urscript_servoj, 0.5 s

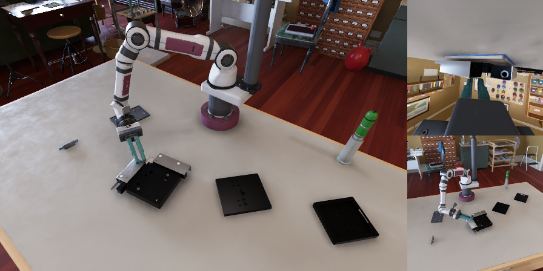R joints 41 67 96 43 96 -13, 403 -52 57, 43 87 -26, -90 44 -1, 11. Camera 693 424 652, -59 -43 -68, -60 80 1
servoj([0.7176, 1.1681, 1.6767, 0.7420, 1.6697, -0.2185])
rq_move(220)

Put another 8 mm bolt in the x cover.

servoj([0.7999, 0.9654, 1.7280, 0.5749, 1.5251, -0.0583])
rq_move(197)
